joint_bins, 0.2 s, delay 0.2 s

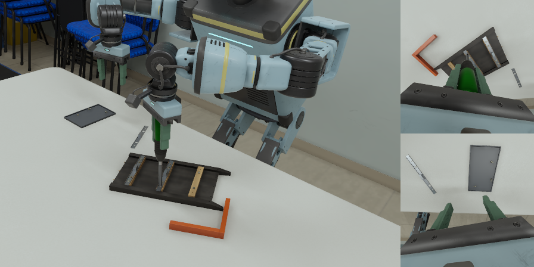R joints 126 70 -90 130 -86 93 -136, 395 -304 902, -1 0 -100, 27 -96 0, 70. L joints 128 21 -93 76 97 -91 36, 593 108 924, 0 0 -100, -33 -94 0, 31. Torso joints 352. Base. Camera 1243 707 1461, -70 -51 -50, -63 77 8

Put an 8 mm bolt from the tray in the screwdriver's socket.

128 128 128 128 128 128 128 162 128 128 128 128 128 128 128 0 128 128 128 128
